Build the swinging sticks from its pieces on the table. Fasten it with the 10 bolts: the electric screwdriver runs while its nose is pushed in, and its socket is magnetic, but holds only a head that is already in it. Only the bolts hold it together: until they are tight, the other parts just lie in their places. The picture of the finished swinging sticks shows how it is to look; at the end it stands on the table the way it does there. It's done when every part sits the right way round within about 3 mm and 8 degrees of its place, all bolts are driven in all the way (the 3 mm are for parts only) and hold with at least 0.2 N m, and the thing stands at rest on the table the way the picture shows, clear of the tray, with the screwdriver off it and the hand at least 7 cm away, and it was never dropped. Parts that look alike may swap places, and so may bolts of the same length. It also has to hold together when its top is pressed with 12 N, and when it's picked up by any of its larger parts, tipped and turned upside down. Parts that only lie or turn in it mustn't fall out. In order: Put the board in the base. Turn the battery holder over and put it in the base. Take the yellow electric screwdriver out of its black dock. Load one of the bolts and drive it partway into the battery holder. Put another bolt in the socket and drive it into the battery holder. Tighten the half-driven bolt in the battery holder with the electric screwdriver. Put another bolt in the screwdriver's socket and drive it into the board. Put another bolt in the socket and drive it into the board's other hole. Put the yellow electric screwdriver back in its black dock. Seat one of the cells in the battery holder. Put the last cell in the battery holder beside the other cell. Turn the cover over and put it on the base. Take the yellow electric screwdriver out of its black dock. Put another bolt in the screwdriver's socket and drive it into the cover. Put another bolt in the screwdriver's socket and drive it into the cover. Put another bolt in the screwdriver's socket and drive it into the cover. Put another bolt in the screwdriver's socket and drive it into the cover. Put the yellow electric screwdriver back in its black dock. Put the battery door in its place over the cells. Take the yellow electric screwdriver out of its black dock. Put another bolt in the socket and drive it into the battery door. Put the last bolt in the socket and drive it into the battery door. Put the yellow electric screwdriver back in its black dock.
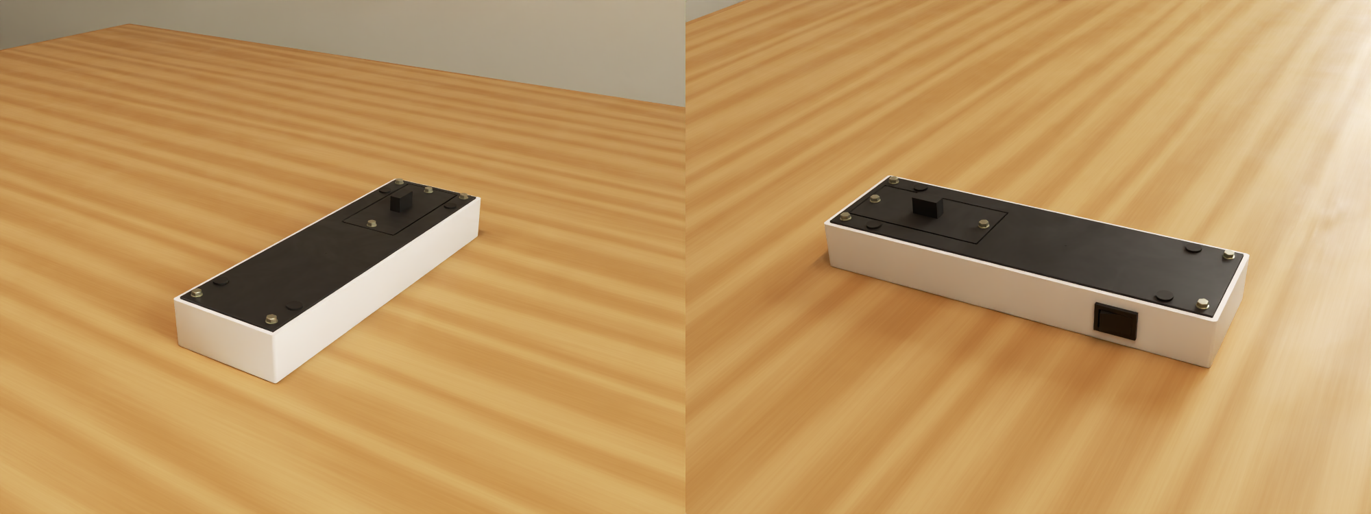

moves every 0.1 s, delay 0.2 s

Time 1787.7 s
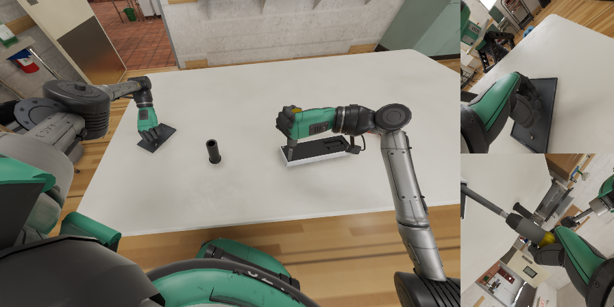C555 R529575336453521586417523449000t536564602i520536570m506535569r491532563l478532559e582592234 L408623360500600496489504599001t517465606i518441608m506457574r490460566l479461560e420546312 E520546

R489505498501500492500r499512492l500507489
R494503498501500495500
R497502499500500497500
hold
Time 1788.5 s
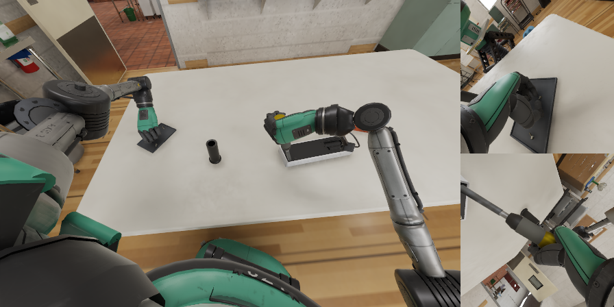C555 R523578335457526586422538449000t536564602i520536570m506535569r491532563l478532559e582590236 L408623360500600496489504599001t517465607i518441608m506457574r490460566l479461560e420546312 E520546

R500488500i501508486
R500480500
R500473500
R500475499m500510488
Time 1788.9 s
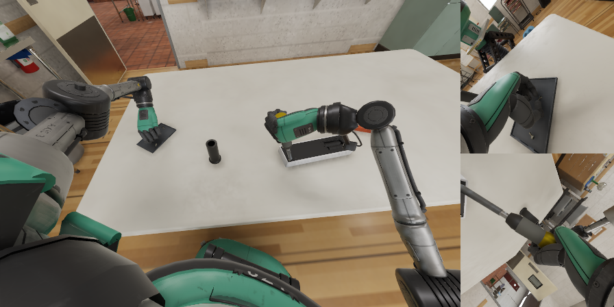C555 R523576335457526586422538450000t536564602i520536570m505535569r491532563l478532559e583590237 L408623360500600496489504599001t517465607i518441608m506457574r490460566l479461560e420546312 E520546

R500481499l501507490
R500490500t498503499
hold
Rt497503499
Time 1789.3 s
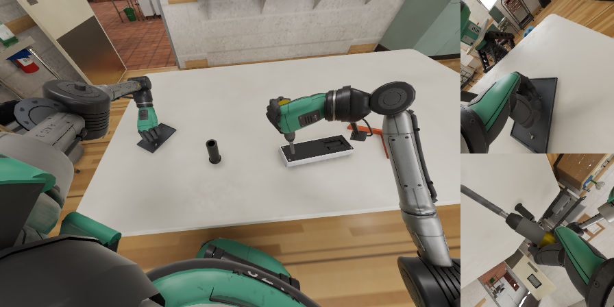C555 R523567334457526586422538450000t536564602i520536570m505535569r491532563l478532559e584587241 L408623360500600496489504599001t517465607i518441608m506457574r490460566l479461560e420546312 E520546

Rt497504498
Rl500507490
Rt499502499
R500499499m501510488
L500501500
L500502500
L500503499
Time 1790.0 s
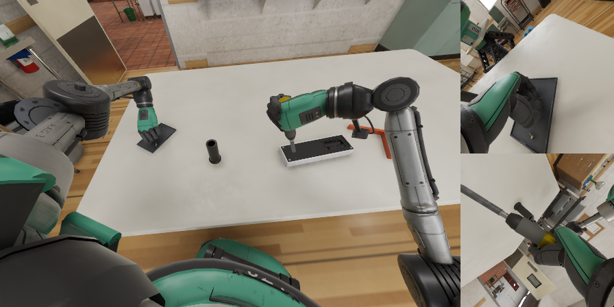C555 R523566335457526586422538450000t535563603i520536571m505536569r491532564l478532559e584587241 L408623360500600496489504599001t517465607i518441608m506457574r490460566l479461560e420546312 E520546

Rt499503498r499512491 L500502499
Rm500510488 L500499500
Rt498504498l500507490 L500499500
Rt498504498i502508485
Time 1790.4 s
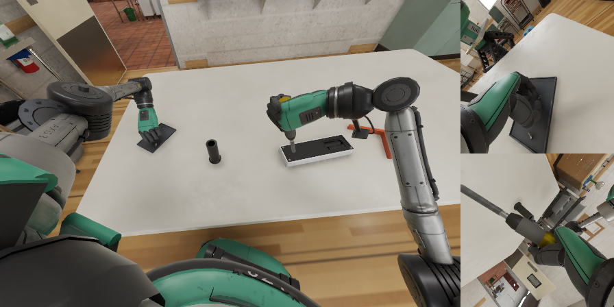C555 R523566335457526586422538450000t535563603i520536571m506536569r491532564l478532559e584587241 L408624360500600496489504599001t517465606i518441608m506457574r490460566l479461560e421547312 E520546

hold
hold
Rt499502499
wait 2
Rt499502499l499507490
Rr499511491
hold
Lt500496500i500503500
Rm499510488 L500500499t500495500i500505500
Ri501508485
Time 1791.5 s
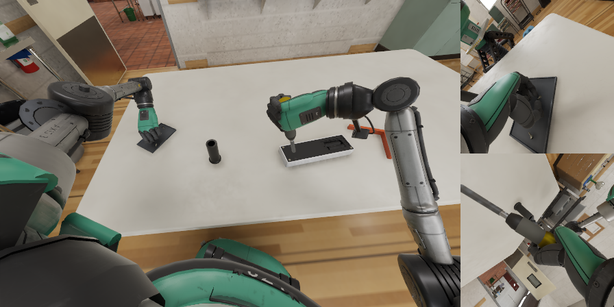C555 R523566335457526586422538450000t536563603i520536571m506535569r491532563l477532559e584587241 L408624360500600496489504599001t517465606i518441608m506457574r490460566l479461560e421547312 E520546

Lt500497500i501505500
Rl500507489 Lt500498500i500504500
Lt500497500
Rt498503498l501507489 Lt500500499i500501499
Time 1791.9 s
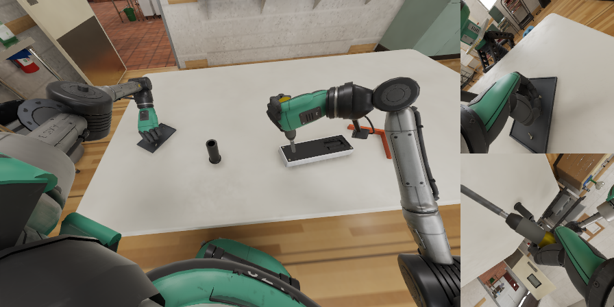C555 R523566335457526586422538450000t536563603i520536571m505535569r491532563l477532559e584587241 L408624360500600496489504599000t517460607i519446608m506457574r490460566l479461560e421547312 E520546

Rm500510488 Lm500500498r500500498l500500498
Rt497504498
Lt500498499i500502499m500500497r500500498l500500498
Lr500499498l500499498
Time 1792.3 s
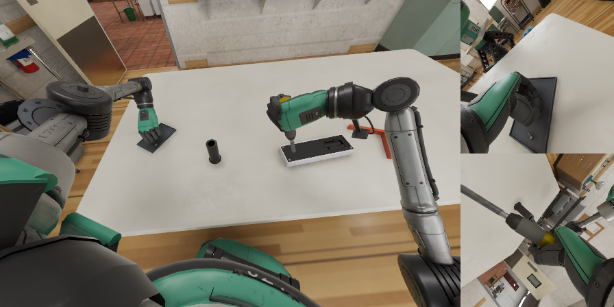C555 R523566335457526586422538450000t535564602i520536571m505536569r491532563l478532559e584587241 L408624360500600496489504599000t517460606i519447608m506457573r490460565l479461559e421547312 E520546

Rt498504498 L500498500
Rm501509487 L499496500
Rt498505497 L499491500l501500500
L500487499
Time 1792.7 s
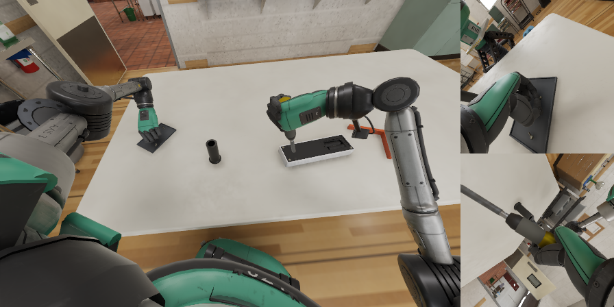C555 R523566335457526586422538450000t535564603i520536571m505536569r491532563l478532559e584587241 L408623360500600496489504599000t517460606i519447608m507457571r490459563l478460557e421547312 E520546

L501487499
L500490499
Rt497505497i502508485
Rt497506497 L500497500
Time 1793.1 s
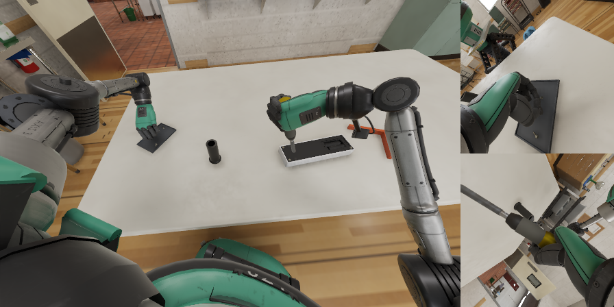C555 R523566335457526586422538450000t535564602i520536571m506535569r491532563l478532559e584587241 L408619360500600496489504599000t517460606i519447608m507457571r490459563l479460557e417543312 E520546

Rt498505497m500510488
Rt499502499
Rt500501499l500507490
hold
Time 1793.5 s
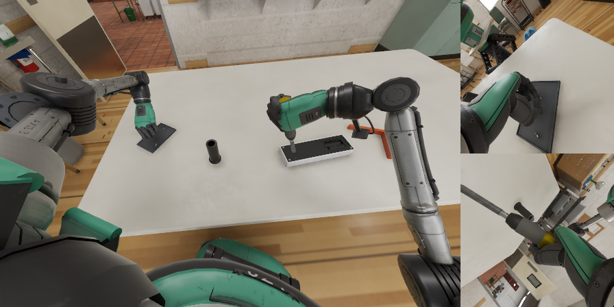C555 R523566335457526586422538450000t535564603i520536571m506535569r491532563l478532559e584587241 L408618360500600496489504599000t517460606i519447608m507457571r490459563l479460557e416542311 E520546

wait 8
Rm499510488
hold
hold
Ri501508485m500510488
Rr498511491
hold
hold
Rt498503499
hold
Rt498504498
Rt498504498
Rr499512491
Rt497505497
hold
hold
Rt498505497m501510488r499512491
hold
Rt498506497i502508485
hold
Rt498504497m500510488
Rt499502498l499507490
Rt500501499
hold
hold
Rl500507490
Lt501499499
Rr500512491
L500499499500498500500
